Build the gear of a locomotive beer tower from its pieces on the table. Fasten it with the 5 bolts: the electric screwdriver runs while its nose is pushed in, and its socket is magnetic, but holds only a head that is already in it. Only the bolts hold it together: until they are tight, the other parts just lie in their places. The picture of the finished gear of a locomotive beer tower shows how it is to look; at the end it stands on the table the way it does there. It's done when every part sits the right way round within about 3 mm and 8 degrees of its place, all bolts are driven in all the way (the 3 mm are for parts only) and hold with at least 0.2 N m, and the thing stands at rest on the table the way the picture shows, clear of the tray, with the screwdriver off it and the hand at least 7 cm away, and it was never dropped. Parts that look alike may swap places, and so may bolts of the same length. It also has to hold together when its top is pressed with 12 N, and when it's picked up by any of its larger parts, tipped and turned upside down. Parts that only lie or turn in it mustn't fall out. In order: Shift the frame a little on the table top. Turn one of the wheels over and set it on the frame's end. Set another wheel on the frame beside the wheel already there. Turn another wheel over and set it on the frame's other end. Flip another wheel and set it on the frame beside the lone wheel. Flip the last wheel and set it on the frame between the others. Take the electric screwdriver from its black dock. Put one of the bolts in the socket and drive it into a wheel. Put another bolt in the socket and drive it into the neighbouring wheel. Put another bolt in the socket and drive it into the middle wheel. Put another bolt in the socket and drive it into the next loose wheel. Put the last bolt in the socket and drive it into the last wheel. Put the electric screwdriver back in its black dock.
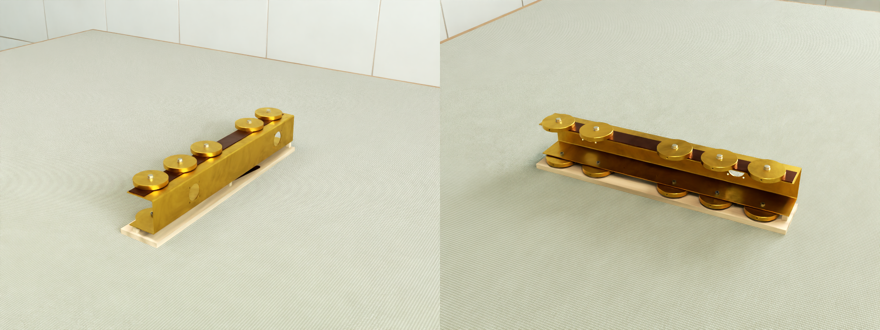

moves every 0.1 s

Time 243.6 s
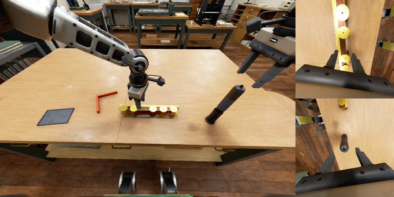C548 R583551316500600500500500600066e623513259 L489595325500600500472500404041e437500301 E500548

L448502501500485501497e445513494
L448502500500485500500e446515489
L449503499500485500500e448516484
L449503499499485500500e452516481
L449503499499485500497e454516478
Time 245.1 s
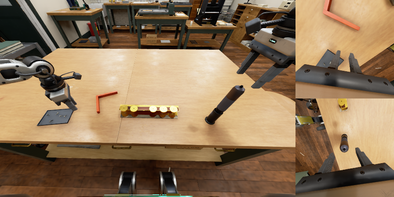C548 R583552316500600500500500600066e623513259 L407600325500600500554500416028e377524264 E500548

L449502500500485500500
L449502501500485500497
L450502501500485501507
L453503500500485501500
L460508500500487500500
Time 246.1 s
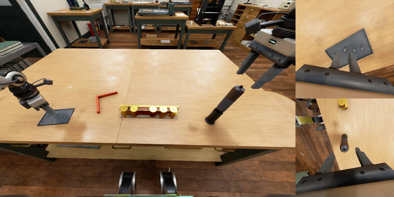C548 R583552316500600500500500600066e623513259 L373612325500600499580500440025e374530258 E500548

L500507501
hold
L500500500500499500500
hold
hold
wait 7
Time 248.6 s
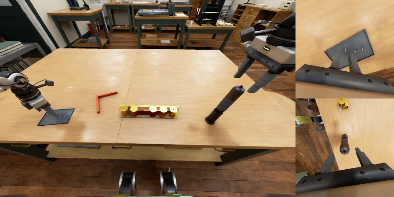C548 R583558316500600500500500600066e624515258 L373613325500600500580500441025e375531259 E500548

R499532500
R499531500
R500527500
R501520501
R500512501
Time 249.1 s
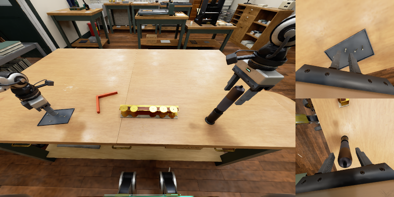C548 R583572316500600500500500600066e625520258 L373613325500600500580500441025e375531259 E500548

R500506500
hold
hold
R500499500500500500460
R500499500500500500460
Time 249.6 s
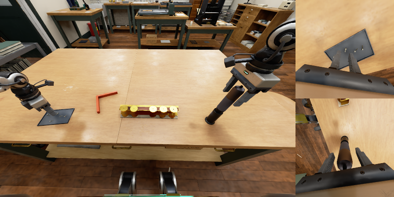C548 R583574316500600500500500600054e625520258 L373613325500600500580500441025e375531259 E500548

R500500500500500500460
R500500501500500500490
R500500501500500500490
R500500500500500500490
hold
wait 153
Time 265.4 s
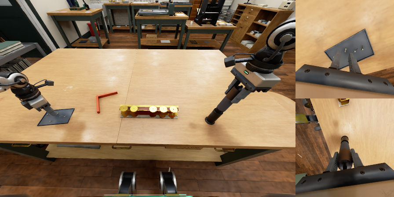C548 R583574316500600500500500600037e625520258 L373613325500600500580500441025e375531259 E500548

L500500500500500500495
L500501499
L500503499500499500492
L500507499500497500500
L500509499500496500500
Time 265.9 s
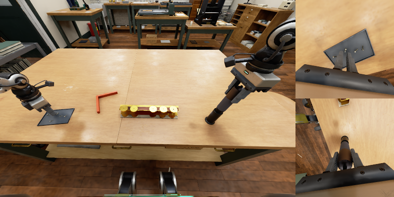C548 R583574316500600500500500600037e625520258 L373615325500600500582500442012e375531259 E500548

L500509499500496500500
L501508499
L501506499
L500503500500500500503
hold
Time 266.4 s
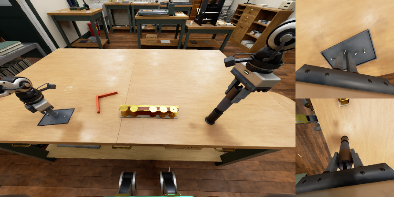C548 R583574316500600500500500600037e625520258 L373618324500600499584500445015e375532260 E500548

L499501500500500500495
L500501500500500500492
hold
hold
L500501500500500500495
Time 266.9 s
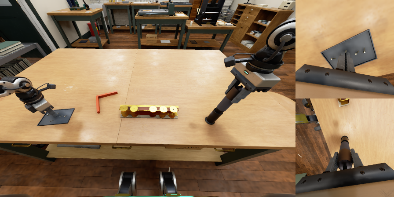C548 R583574316500600500500500600037e625520258 L373618324500600500584500445003e375532260 E500548

hold
hold
hold
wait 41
R500499501 L500499500
R500496500 L499495500
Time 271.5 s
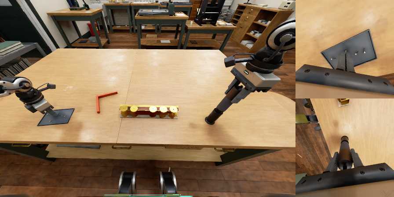C548 R583574316500600500500500600037e625520258 L373618324500600499584500445002e375532259 E500548

R500491500 L500487500
R500484500 L502479500500501499500
R500475500e498491499 L507475499501503496500
R500468500 L515475498501506491500
R499462500 L526478496501509485500
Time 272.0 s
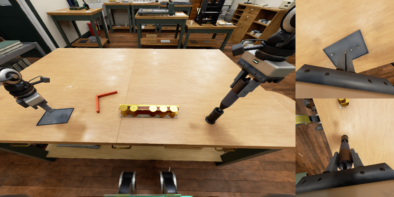C548 R583563316500600500500500600037e624516257 L376606324506600501581495441002e373530255 E500548

R499460500 L539483496503513480500e498496492
R495463500 L547487494505515476500
R487468500501499500500 L551489493507516473500
R476475500500498500500 L552489492508517472500
R465480500500497500500 L553486493510516472500
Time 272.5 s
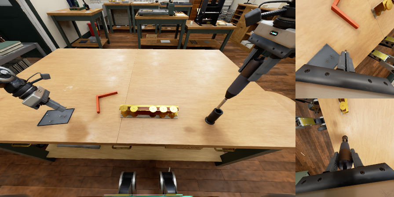C548 R577547316500600500499500600037e621509261 L400600321548588502554472421002e372531250 E500548

R458485499500496500500 L551485492512515472500
R454488498500496500500 L550485492513514472500
R453490499500496500500e477480521 L550486492514512472500
R453490500500496500500 L550486492516510472500
R454490500500496500500 L549485492517509472500e501505505
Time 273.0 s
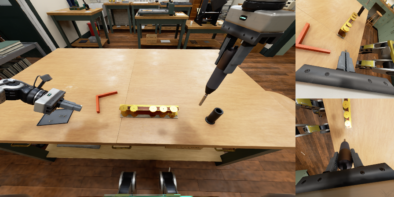C548 R554540316500600500492500600037e610499273 L427591316585552503518476405002e372534249 E500548

R453491499501496501500 L549484492517508473500
R453491498501496500500 L548486493516506476500
R452489498500496500500e465483518 L547488493513504480500
R452489499500496500500 L545491496510502485500
R452490499500496501500 L546496498506501492500
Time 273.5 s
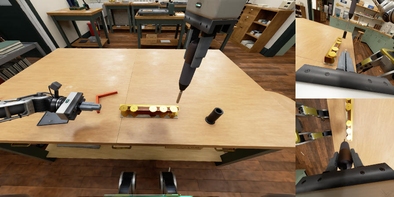C548 R528535315500600500484500599037e592490284 L453584313599513503503498400002e374539255 E500548

R452490499500496501500 L547499500503500496500e508506520
R454490498500496500500 L547501501
R456491498501496500500e460489508 L547502502
R457493499501496500500 L547502501
R463495500500497500500 L544500500
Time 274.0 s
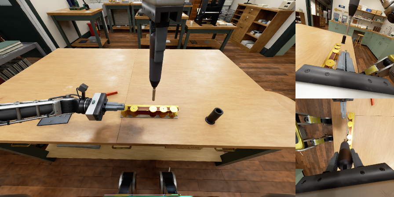C548 R503531315500600500477500597037e571485290 L478585313599510503503500400002e380544267 E500548

R472499500500497500500 L539499500
R483502500 L531499501
R492503500 L521499500e509502513
R497502500 L511500500
L504500500
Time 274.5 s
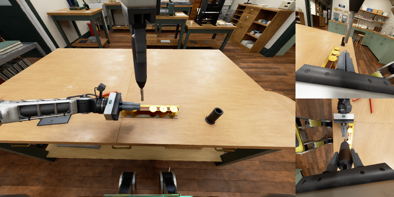C548 R495532315500600500474500597037e563486292 L493584313599510503503500400002e385547275 E500548

R500499500 L501500500
hold
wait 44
R499499500
R498501499
R496503498
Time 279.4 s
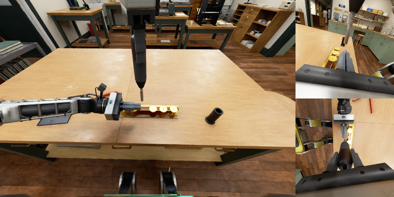C548 R494533315500600500474500597037e562486292 L493584313599510503503500400002e385547275 E500548

R495505497
R495505497
R496505498
R498504498 L500499500
R499502499
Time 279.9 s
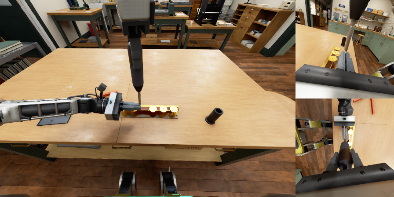C548 R492536313500600500474500597037e561487293 L493584313599510503503500400002e385547275 E500548

R500504500
R501511500
R501513500
hold
hold
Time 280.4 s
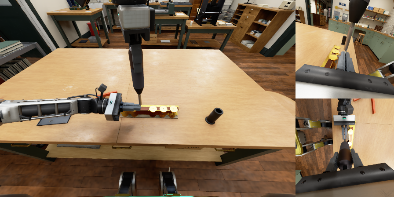C548 R492539313501600501474499597037e561487293 L493586313599512503503500400002e385547275 E500548

R499505499
R500503500
R501499500
R500496500
R500496500e500496497
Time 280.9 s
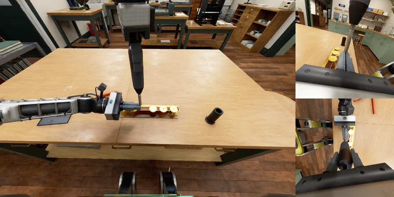C548 R492538313500600500474500597037e561487293 L493584313599510503503500400002e385547275 E500548

hold
R499499499
hold
R500499500
R500499500500500501500
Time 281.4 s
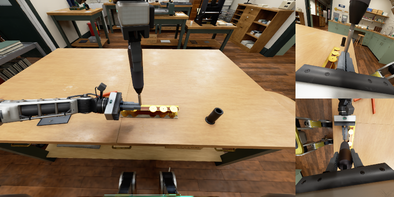C548 R492537313500600500474500597037e561486293 L493584313599510503503500400002e385547275 E500548

hold
hold
hold
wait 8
L500501500500500500514
hold
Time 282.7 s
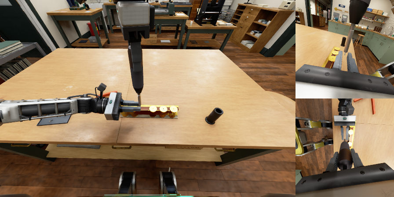C548 R492538313500600500474500597037e561487293 L493584313599510503503500400016e385547275 E500548

hold
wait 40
R500497500
R500495500
R501492500 L499500500
R503489500 L494500499
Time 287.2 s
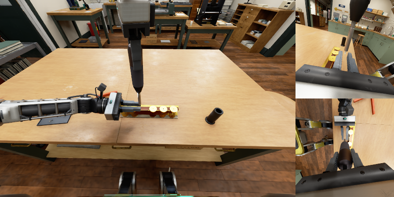C548 R492536313500600500474500597037e561486292 L493584313599510503503500400016e385547275 E500548

R506488501 L487500499
R513492504 L477499499499500500500
R523499507 L468499500498500501500
R535507510 L461501500494499503500
R542513511 L458503501489498506504
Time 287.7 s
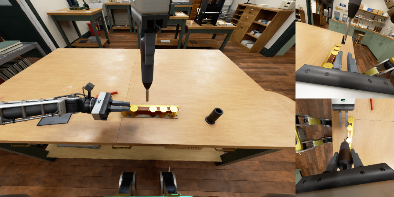C548 R502535316500600501474499597037e570487292 L479584313599512503504496400016e380543267 E500548

R545517511e538511495 L459505501482497509500
R545518511 L460505502476495511500
R544517512 L461506503473493513500e493480486
R541517511 L461507504472491514500
R536519509 L461507504472490514500
